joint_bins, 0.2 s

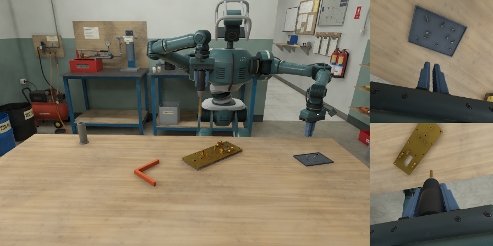R joints 118 44 -94 99 -68 102 -124, 437 -199 1097, 0 0 -100, 1 -100 0, 37. L joints 89 53 -97 86 -90 82 53, 514 316 871, 0 0 -100, 34 -94 0, 8. Torso joints 350. Base. Camera 1585 -283 1347, -93 1 -37, 0 100 0

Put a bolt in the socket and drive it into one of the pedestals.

126 102 129 112 130 123 136 63 126 116 130 102 130 127 100 20 127 128 128 128
